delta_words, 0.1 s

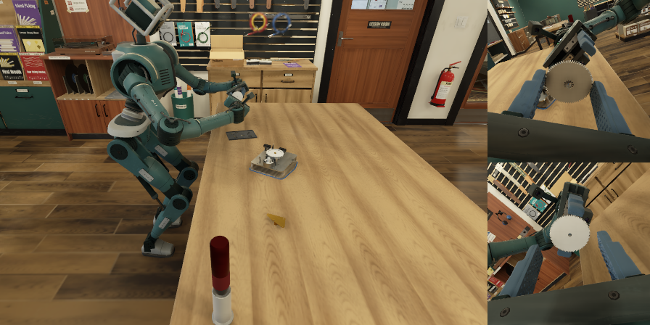R -27 406 1315, -1 -1 100, 84 54 1, 66. L -27 408 1369, 1 1 -100, -87 50 0, 54. Base. Camera 605, 1 50 87, 100 -1 0

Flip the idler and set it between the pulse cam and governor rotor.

R right 1 down 1 away 7 tipright 11 L right 0 close 10 B500500500
